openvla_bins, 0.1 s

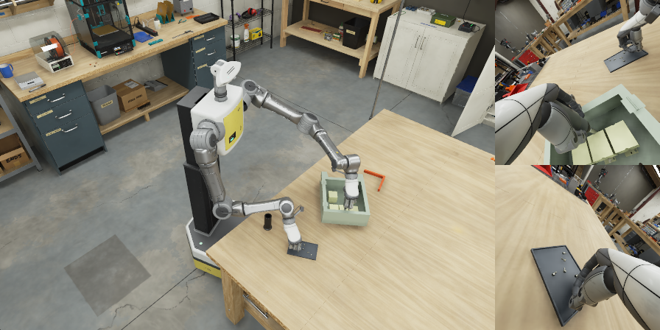R 244 424 1813, 1 74 67, 29 64 -71, 0, tips 19 44 122, 20 56 123, 7 48 68, -11 46 61. L 530 203 1873, 6 69 72, -2 -72 69, 22, tips 15 -31 133, 27 -69 134, 8 -69 134, -11 -46 61. Base. Camera 1554, -1 -74 -68

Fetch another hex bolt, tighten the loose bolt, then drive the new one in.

128 128 128 128 128 128 0 128 128 128 128 128 128 128 128 128 128 128 128 128 129 128 128 128 128 16 128 128 128 128 128 128 128 128 128 128 128 128 128 128 128
